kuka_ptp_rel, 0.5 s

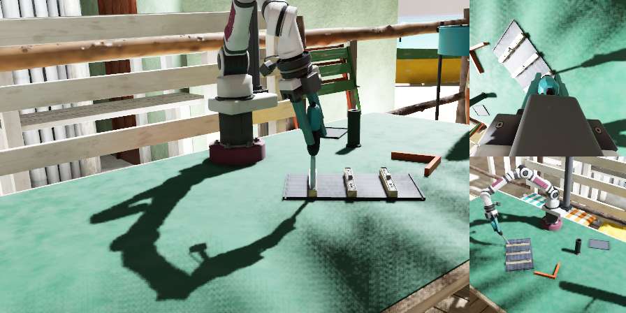R joints 25 41 76 -4 80 -56, 454 -128 162, 6 30 -95, 1 -95 -30, 27. Camera 1165 -850 396, -78 56 -26, 60 80 -5

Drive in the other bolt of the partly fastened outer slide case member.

PTP_REL {A1 0.60, A2 2.38, A3 -3.49, A4 -1.08, A5 3.84, A6 -1.06}
GRIP(0.4)
